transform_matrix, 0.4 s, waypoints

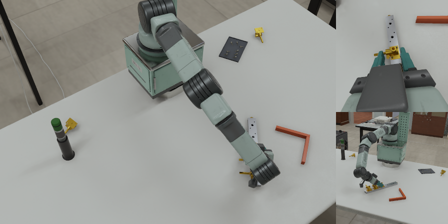R 500 60 42, -60 49 -64, 63 77 0, 47. Camera 962 -648 1276, -50 35 -79, 57 82 0
matrix: -0.493 0.633 -0.597 0.500 0.406 0.774 0.485 0.060 0.770 -0.003 -0.638 0.042; gripper: 0.047

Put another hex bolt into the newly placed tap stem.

matrix: -0.495 0.629 -0.599 0.517 0.404 0.777 0.483 0.047 0.770 -0.003 -0.638 0.061
